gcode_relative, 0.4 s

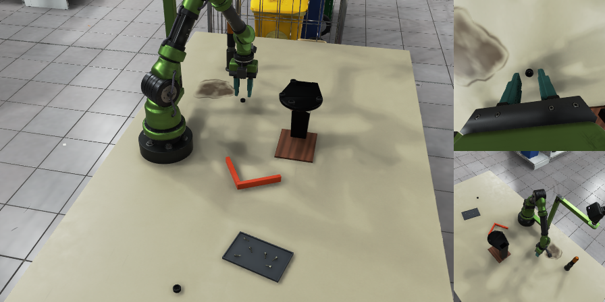R 181 333 38, 0 -1 -100, 100 2 0, 36. Camera 465 -1109 898, -19 77 -61, 97 23 -1

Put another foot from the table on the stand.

G91 G1 X-0.4 Y-0.8 Z-4.8 A0.0 B0.0 C0.0 S32.5
